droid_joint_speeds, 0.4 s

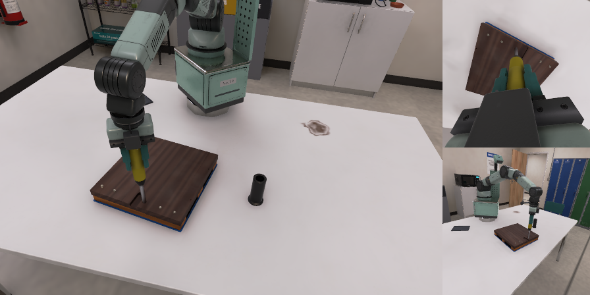R joints -47 60 -8 55 7 65 -34, 468 414 203, 0 0 -100, 96 -28 0, 30. Camera 597 930 684, -45 -62 -65, -83 55 5

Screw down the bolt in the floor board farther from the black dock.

[0.00, -0.06, 0.00, -0.03, -0.01, 0.08, 0.01, 1.00]
